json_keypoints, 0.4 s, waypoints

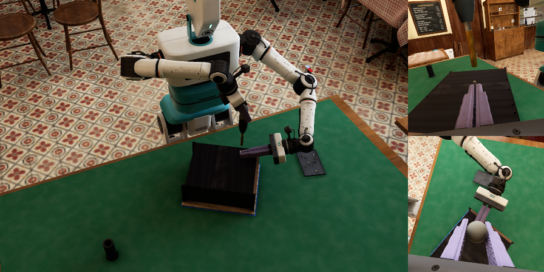R 449 33 1132, -1 43 -91, 100 1 -1, 34. L 456 32 923, -33 -92 -20, -94 33 0, 2. Base. Camera 1446 -502 2160, -66 24 -71, 36 93 -2
{"right": {"points": [450.1, -17.6, 1240.8, 422.5, 33.3, 1132.3, 476.0, 33.6, 1132.0]}, "left": {"points": [494.7, 143.0, 947.1, 445.4, 35.8, 922.7, 465.8, 28.6, 922.7]}, "base": [0.0, 0.0, 0.000]}

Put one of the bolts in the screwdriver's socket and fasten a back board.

{"right": {"points": [452.0, -21.5, 1225.2, 440.7, 29.5, 1116.6, 461.5, 29.6, 1116.5]}, "left": {"points": [494.4, 142.7, 947.2, 445.8, 35.3, 922.7, 464.8, 28.6, 922.8]}, "base": [-0.1, 0.0, 0.000]}
